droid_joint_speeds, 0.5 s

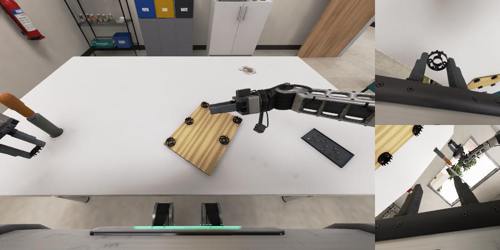R joints 79 60 -102 105 -8 43 112, 409 -85 160, -1 98 -22, -80 12 58, 61. L joints 95 97 -107 87 -65 83 32, 305 502 80, 0 -42 -91, 72 -63 29, 37. Torso joints 345. Base. Head 0 52. Camera 115 0 450, 62 0 -79, 0 -100 0

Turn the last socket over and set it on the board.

[-0.29, -0.18, 0.15, -0.09, 0.44, 0.02, -0.05, 0.44, -0.03, -0.06, 0.00, 0.01, 0.42, 0.05, 0.03, 0.75, 0.000, 0.000, 0.000, 0.000, 0.00, 0.00]
